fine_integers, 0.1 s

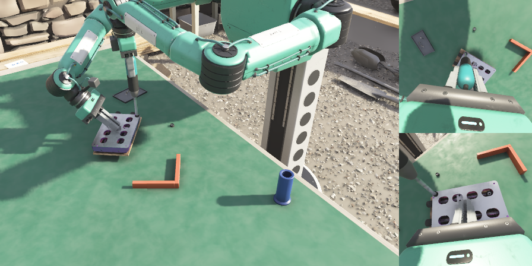R 631 -77 828, -54 44 -72, 63 77 0, 8. L 545 -98 992, -6 -6 -100, 34 94 -7, 33. Base. Camera 975 886 1527, -46 -66 -59, -82 57 0
63089,-7687,82831,-8059,-22537,-3281,756,54479,-9820,99249,-5298,-30434,1018,3274,0,0,0

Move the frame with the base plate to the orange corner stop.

62559,-5567,83212,-7975,-22477,-3130,0,54033,-7721,99195,-5089,-30673,996,79,2,3,-1
